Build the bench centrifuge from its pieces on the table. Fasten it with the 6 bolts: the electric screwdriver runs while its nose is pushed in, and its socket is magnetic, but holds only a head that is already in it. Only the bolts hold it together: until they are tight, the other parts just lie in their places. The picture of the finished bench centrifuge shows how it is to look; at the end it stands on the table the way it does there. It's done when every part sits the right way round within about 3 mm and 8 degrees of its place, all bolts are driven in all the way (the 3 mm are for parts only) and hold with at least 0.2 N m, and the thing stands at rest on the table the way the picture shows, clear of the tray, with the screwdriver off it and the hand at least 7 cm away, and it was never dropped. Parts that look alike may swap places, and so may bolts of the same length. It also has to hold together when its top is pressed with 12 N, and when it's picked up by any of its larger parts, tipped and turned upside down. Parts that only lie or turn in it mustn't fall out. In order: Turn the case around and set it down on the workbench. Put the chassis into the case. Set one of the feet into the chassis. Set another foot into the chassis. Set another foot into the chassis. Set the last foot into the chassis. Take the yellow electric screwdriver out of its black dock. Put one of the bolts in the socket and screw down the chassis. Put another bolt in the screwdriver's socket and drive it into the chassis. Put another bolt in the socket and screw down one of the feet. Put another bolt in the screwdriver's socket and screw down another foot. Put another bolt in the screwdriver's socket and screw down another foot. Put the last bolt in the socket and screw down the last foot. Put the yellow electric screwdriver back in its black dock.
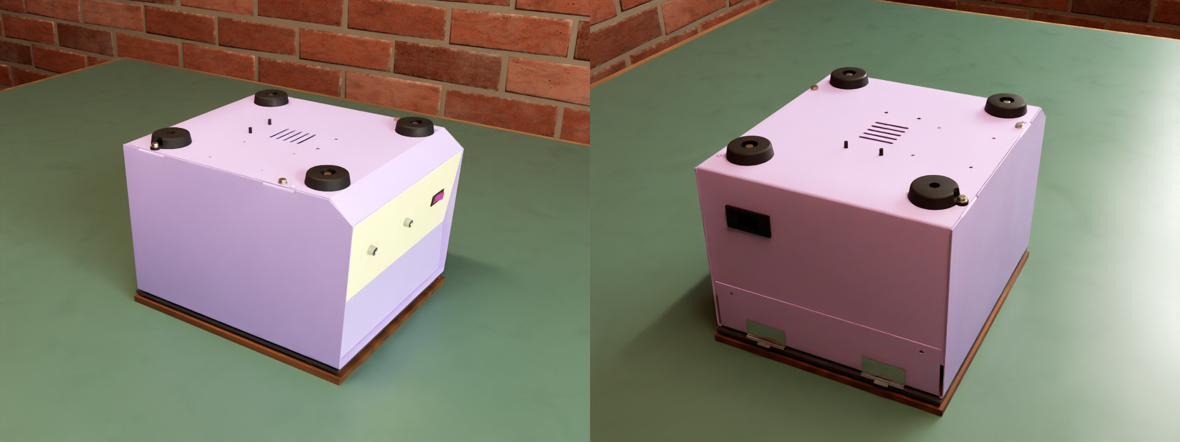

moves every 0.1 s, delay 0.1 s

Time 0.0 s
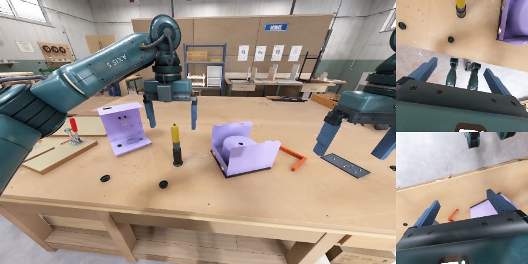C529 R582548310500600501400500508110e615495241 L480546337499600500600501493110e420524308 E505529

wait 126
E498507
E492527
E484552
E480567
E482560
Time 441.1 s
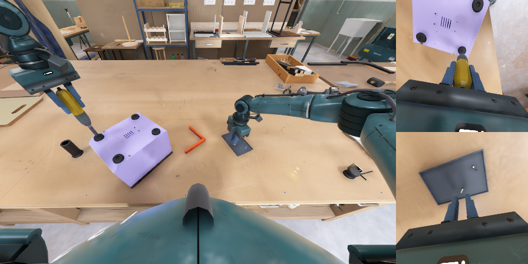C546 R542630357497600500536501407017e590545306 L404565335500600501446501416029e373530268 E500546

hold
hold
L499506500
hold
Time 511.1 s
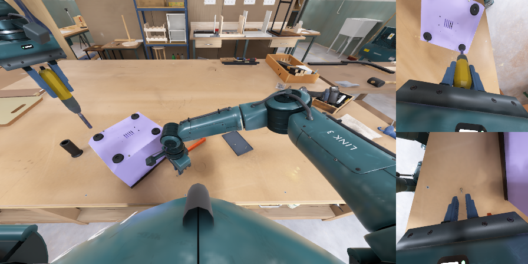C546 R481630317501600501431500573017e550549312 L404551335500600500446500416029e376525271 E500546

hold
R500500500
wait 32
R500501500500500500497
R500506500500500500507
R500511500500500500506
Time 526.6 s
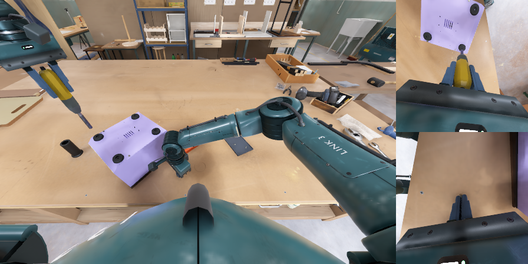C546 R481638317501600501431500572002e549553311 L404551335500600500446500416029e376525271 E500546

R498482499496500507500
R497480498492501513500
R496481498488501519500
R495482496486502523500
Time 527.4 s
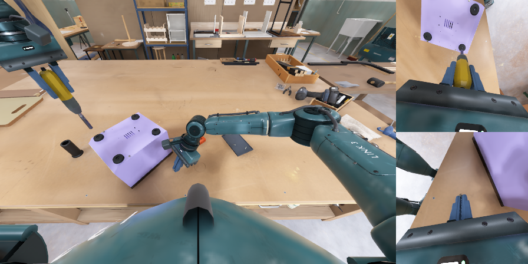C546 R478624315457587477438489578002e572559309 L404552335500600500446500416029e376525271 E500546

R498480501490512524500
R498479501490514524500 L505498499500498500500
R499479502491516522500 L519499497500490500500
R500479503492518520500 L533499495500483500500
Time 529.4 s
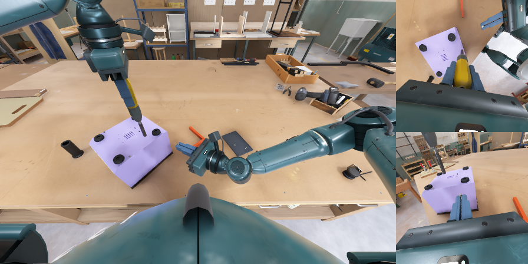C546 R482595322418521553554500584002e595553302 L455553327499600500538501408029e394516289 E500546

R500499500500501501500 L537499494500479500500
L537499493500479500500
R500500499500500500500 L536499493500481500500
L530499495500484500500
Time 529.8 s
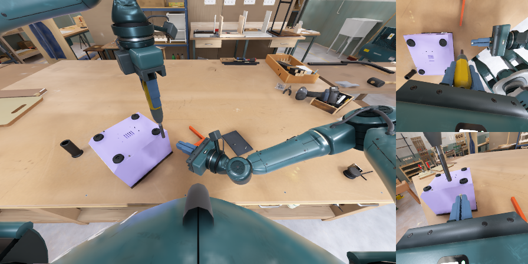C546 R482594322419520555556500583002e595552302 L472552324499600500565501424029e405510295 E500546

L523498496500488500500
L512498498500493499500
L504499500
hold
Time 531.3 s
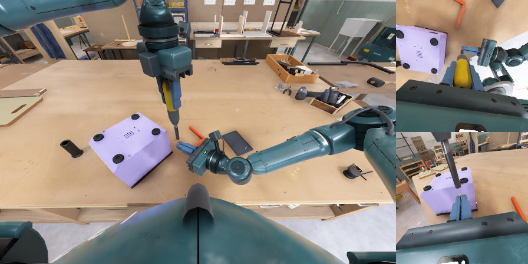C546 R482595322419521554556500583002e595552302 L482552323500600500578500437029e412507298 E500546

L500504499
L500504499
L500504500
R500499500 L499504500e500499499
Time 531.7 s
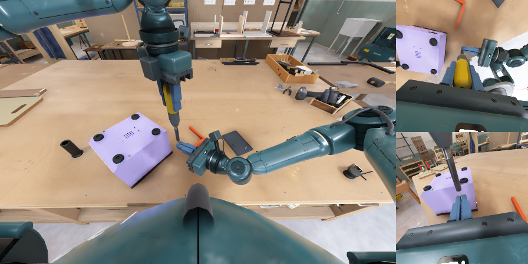C546 R482595322419521554556500583002e595552302 L482554322500600500578500437029e412508298 E500546

L499504500
L500503499
hold
L500501500
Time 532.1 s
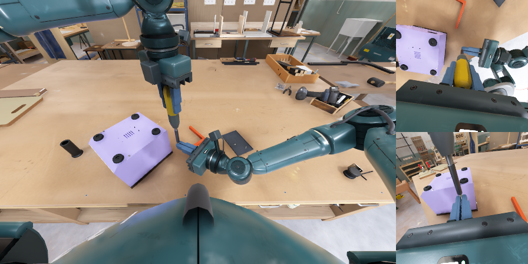C546 R482594322419521554556500583002e595552302 L481556322500600500578500437029e411508298 E500546

L500501501
L500502501
L500499500
hold
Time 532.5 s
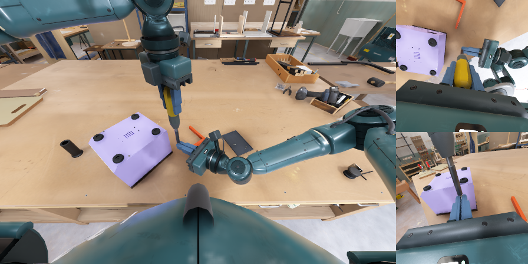C546 R482594322419521554556500583002e595552302 L481556323500600500578500437029e411509298 E500546

hold
hold
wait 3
L500500501
L500501501
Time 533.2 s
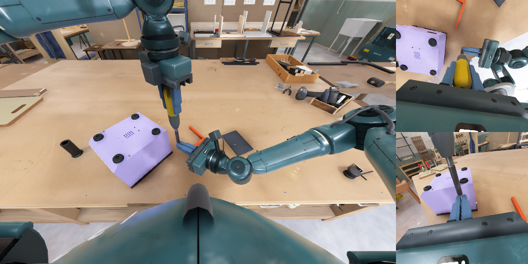C546 R482594322419521554556500583002e595552302 L481556322500600500578500437029e411509298 E500546

L499501500
L498500499
L499500498
L501500498
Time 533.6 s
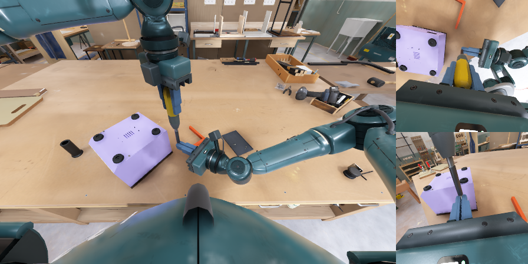C546 R482594322419521554555500583002e595552302 L481556322501600500578500437029e411509298 E500546

L503500499
L502500501
L500500502
L498500502
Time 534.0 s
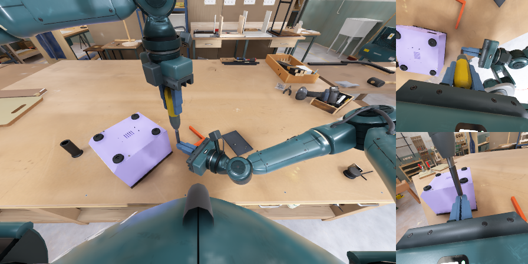C546 R482594322419521554556500583002e595552302 L482556323499600500578500437029e412509298 E500546

L496500500
L497500498
L499500496
L501500496
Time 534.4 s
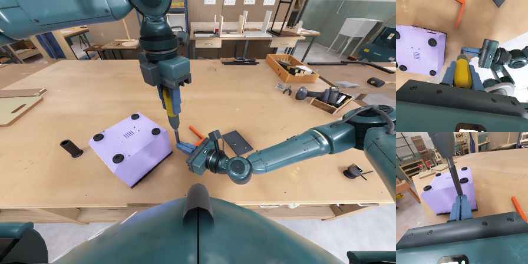C546 R482594322419521554555500583002e595552302 L481556322501600500578499437029e411509298 E500546

L501500499
L501500501
L500500502
hold
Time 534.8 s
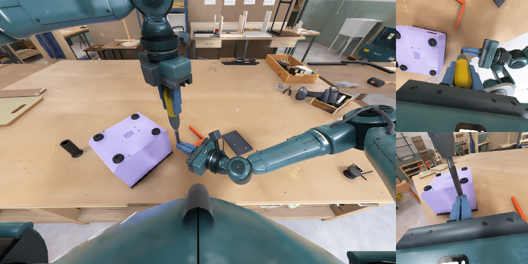C546 R482594322419521554556500583002e595552302 L481556322500600501578500437029e411509298 E500546

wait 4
L500500499
L500501499500513501500
L500501500500533501500
L500501500500546501500e501508504
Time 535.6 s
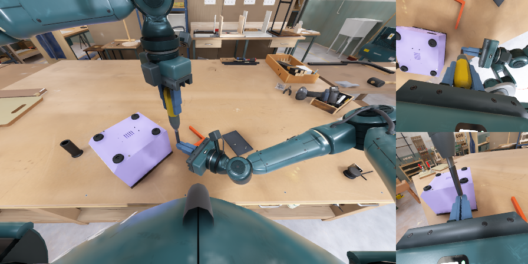C546 R482594322419521554556500583002e595552302 L482556322500600501573500432029e411509299 E500546

L500500500500549501500
L500500500500550500500
L500500500500550500500e500509504
L500501500500549500500
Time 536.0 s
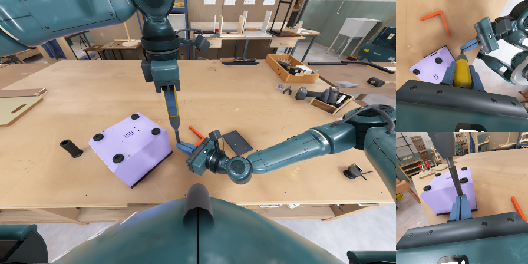C546 R482594322419521554556500583002e595552302 L482556323500600501512501401029e411514301 E500546

L500500500500549500500
L500500500500537500500
L500500500500517500500
hold
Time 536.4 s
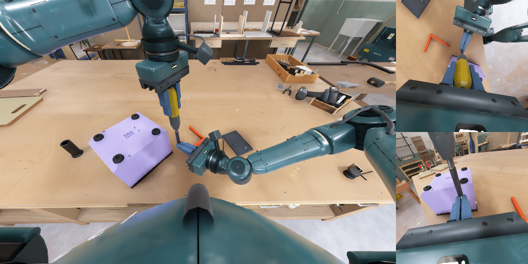C546 R482594322419521554556500583001e595552302 L483557323501600501448501414029e412518302 E500546

L500500500
hold
L500500500
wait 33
R500500500500500500514
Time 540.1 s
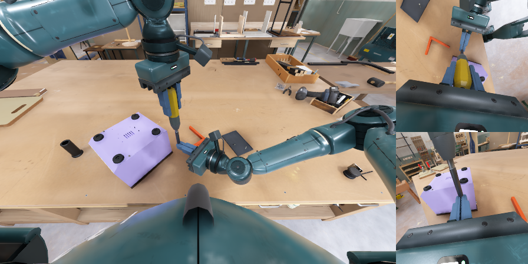C546 R482594322419521554556500583001e595552302 L483557323500600501446501416029e412518302 E500546

hold
hold
hold
hold
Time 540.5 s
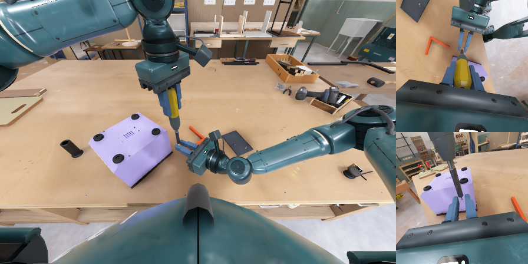C546 R482594322419521554556500583015e595552302 L483557323500600501446501416029e412518302 E500546

R504499497
R509498493
R509498494
hold
hold
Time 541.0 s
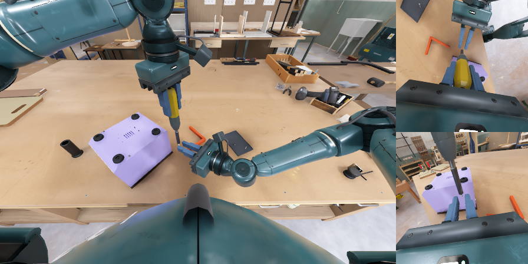C546 R484594320419521554556500583015e598552301 L483557323500600501446501416029e412518302 E500546

hold
hold
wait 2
L500498500
L500496500
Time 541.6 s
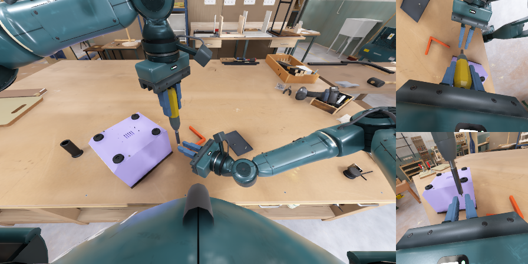C546 R485594320419521554556500583015e598552300 L483557323500600501446501416029e412518302 E500546

L495492500
L486489502e490494493
L472490504e479490485
L458495506e468493479
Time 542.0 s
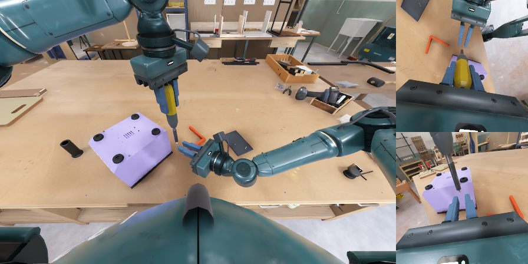C546 R485594320419521554556500583015e598552300 L480554323500600501446501416029e410517301 E500546

L451499507
L449500507
L450500508e469509478
L451500508500500501500
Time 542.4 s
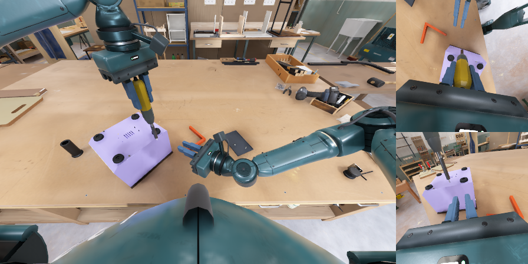C546 R485593320419521554556500583015e598552300 L461553326501600501446501416029e396517292 E500546

L451499508
L449498507
L449498507e479507477
L449498508
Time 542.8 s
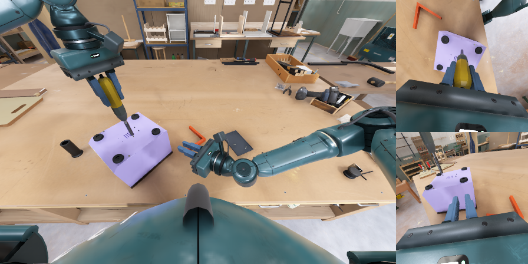C546 R485594320419521554556500583015e598552300 L440553329500600501446501416029e384522282 E500546

L450498509
L451500509
L455502509
L461504508
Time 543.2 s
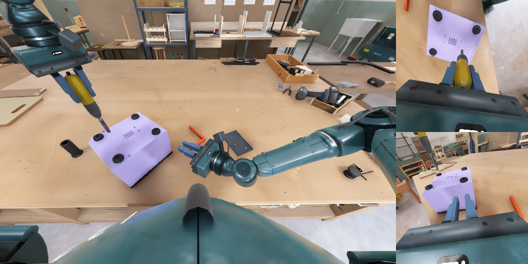C546 R485593320419521554556500583015e598552300 L418553333500600500446500416029e378525274 E500546

L471505505e495502491
L480505503
L489502502
hold
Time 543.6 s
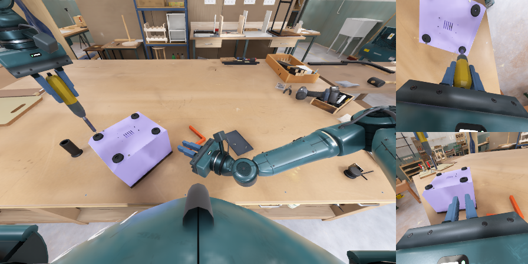C546 R485593320419521554556500583015e598551300 L405555335500600500446500416029e375526270 E500546

hold
hold
hold
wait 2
R498500500503498499500
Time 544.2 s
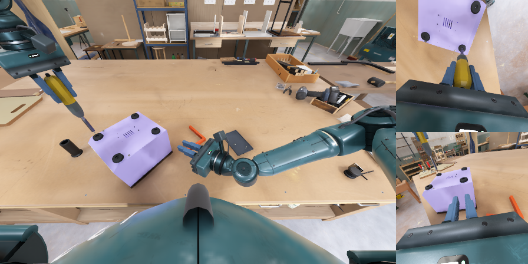C546 R485593320419521554556500583015e598551300 L404555335500600500446500416029e375526270 E500546

R496499500506496497500
R494498500510494495500e499500500
R492498500513492493500e500502499
R491499500516489491500e500502499
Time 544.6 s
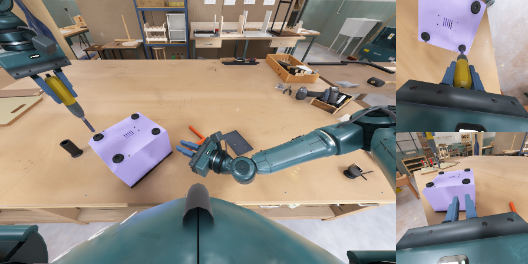C546 R483593320416519551550488586015e598552301 L404556335500600500446500416029e375527270 E500546

R490500500520487490500e500502500 L500500500
R490500501524486489500e499502500
R490501501527485487500e499502501
R490503501530483485500e499503501
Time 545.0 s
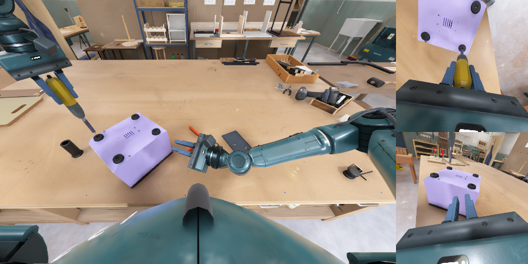C546 R479593321410518540528454584015e597553301 L404557335500600500446500416029e375527270 E500546

R491506502533481484500e499503500
R494508504536480483500e498502500 L500498500
R497512504538480482500e498503500
R500516507539478481500
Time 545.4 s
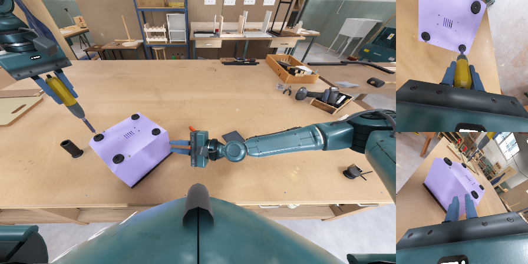C546 R475596323406524525492415553015e596554301 L403556335500600501446500416029e375526270 E500546

R504519509540477481500
R510522513541476479500e499504500
R515525516540475478500e498500502
R519525518538474478500
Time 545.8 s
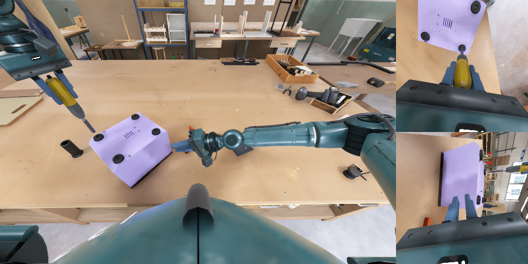C546 R478603328410541512458410488015e596556301 L403556335500600500446500416029e375526270 E500546

R524527521537473477500
R530528523536472476500e498502501
R535527524532472476500e498503500
R539526526528472475500e498503500
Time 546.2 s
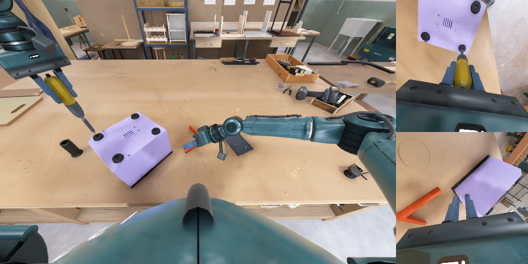C546 R488614337424564507451449429015e595556301 L403556335500600500446500416029e375526270 E500546

R542523526525472475500e497502501
R545521524521472476500e498503501
R546516522517474477500e498502500
R547514520513475477500e498502500
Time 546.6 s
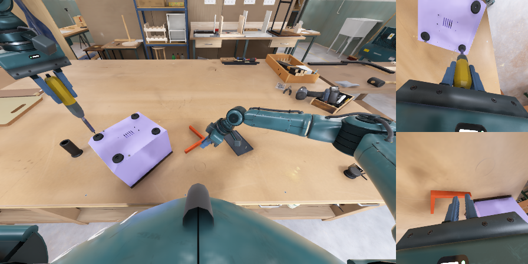C546 R506623348448585506477493403015e594558301 L403556335500600500446500416029e375526270 E500546

R545511517509477478500e497502501
R545509514506479480500e498503501
R542505511504481482500e499502500
R538503509502483484500e498502500
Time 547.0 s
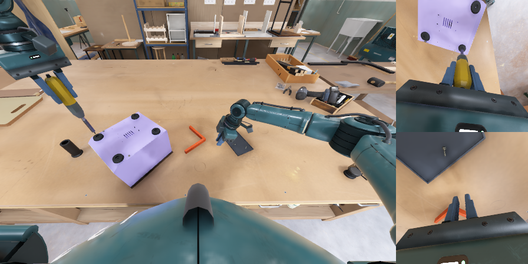C546 R525628354474596505510508401015e593559301 L403556335500600500446500416029e375526270 E500546

R533502507500486486500
R528501505499488488500e498501501
R523500503499490491500
R517499501499493493500e500502500
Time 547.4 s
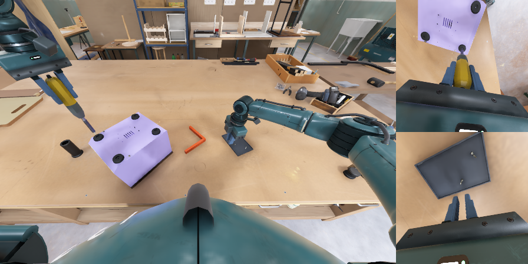C546 R538629357493600501531504405015e593560301 L403556335500600500446500416029e375526270 E500546

R511499501499496496500
R505500500499498498500
hold
hold
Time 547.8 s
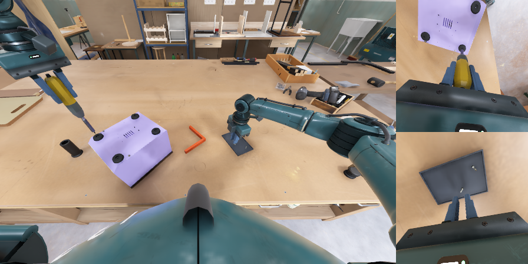C546 R542629357498600500537501407015e593560301 L403556335500600500446500416029e375526270 E500546

hold
hold
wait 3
R501500500
hold
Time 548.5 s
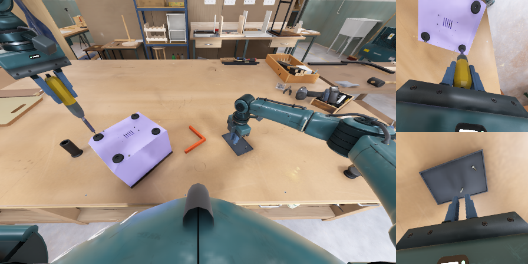C546 R542629357498600500537501407015e593560301 L403556335500600500446500416029e375526270 E500546

hold
R500500500
hold
L500500500
L500501500
L500502499
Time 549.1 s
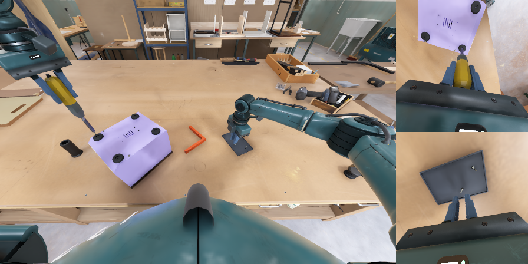C546 R542629357498600500537501407015e593560301 L403556335500600500446500416029e375526270 E500546

L500503499
L500504500
L500505500
L501504500
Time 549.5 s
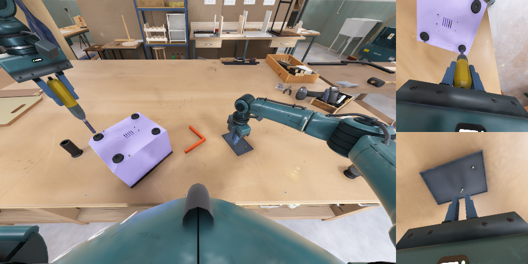C546 R542629357498600500537501407015e593560301 L403558335500600500446500416029e375527269 E500546

L501504500
L501503500
L500503500
hold
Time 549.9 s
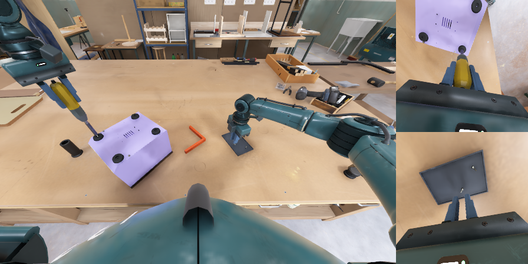C546 R542629357498600500537501407015e593560301 L404560335500600500446500416029e374528269 E500546

L500501499
L501501499
L501502499
L500499500500500500500
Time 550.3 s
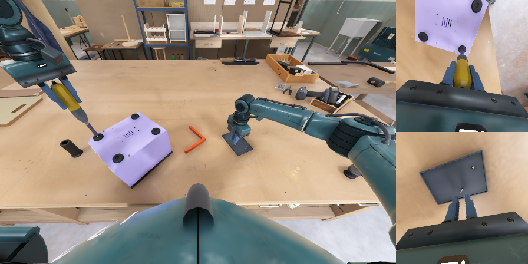C546 R542629357498600500537501407015e593560302 L404560335500600501446501416029e374528269 E500546

hold
hold
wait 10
L500500499
L499500497
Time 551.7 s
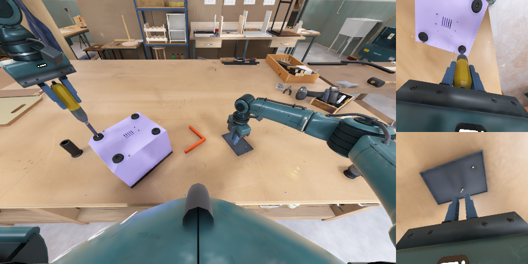C546 R542629357498600500537501407015e593560301 L404560335500600501446501416029e374528269 E500546

L501500498
L503500501499500500500
L502501503
L499501504
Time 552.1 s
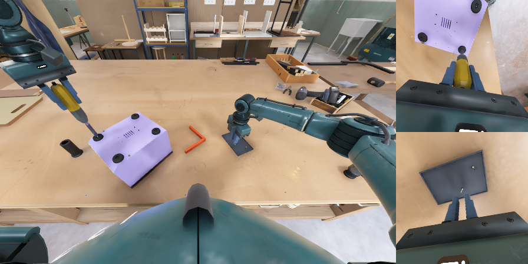C546 R542629357498600500537501407015e593560302 L404561335500600501446500416029e374528269 E500546

L497500501
L497500498
L499500496
L502500497
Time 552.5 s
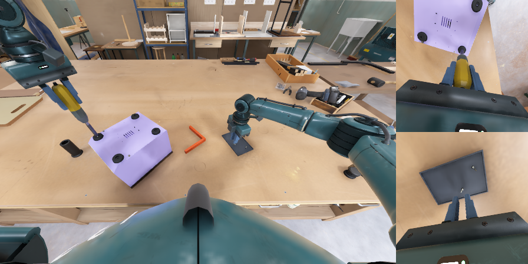C546 R542629357498600500537501407015e593560301 L403562335500600500446500416029e374529269 E500546

L504500499
L503501503
L501501503
L498501501
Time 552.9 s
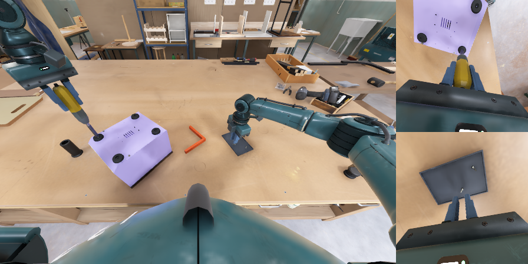C546 R542629357498600500537501407015e593560302 L404562335500600500446500416029e374529269 E500546

L498501499
hold
hold
hold
